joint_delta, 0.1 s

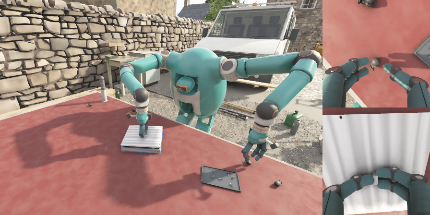R joints 100 35 -80 80 87 -82 -148, 520 -31 801, -5 -2 -100, -82 -57 5, 2, tips 0 -11 129, 12 8 131, -12 8 131. L joints 59 111 -67 117 -85 56 -9, 350 473 807, 0 0 -100, 84 -54 0, 29, tips 0 24 146, 12 -22 146, -12 -22 146. Torso joints 424. Base. Camera 1048 486 1312, -72 -55 -43, -61 79 2

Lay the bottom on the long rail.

R496500501498501503492498t500508496i500492496m500492496 L500500500500500500500501t500500500i500500500m500500500
